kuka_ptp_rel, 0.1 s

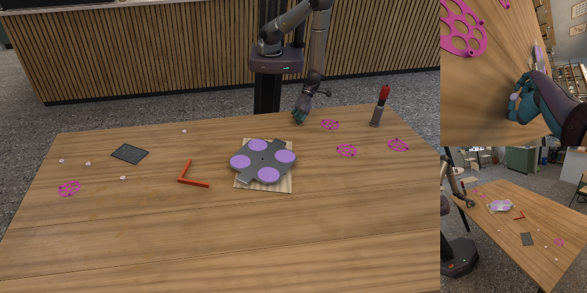R joints -44 53 5 124 80 -48 -43, 370 147 2, 1 -44 -90, 100 0 1, 15, tips 17 26 107, 17 68 108, 6 43 74, -10 40 66, -22 39 60. Torso joints 680. Base. Camera 1681 -10 877, -77 -14 -62, -14 99 -4

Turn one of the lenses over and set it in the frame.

PTP_REL {A1 -1.01, A2 1.30, A3 0.22, A4 -1.82, A5 3.22, A6 -2.71, A7 -3.98}
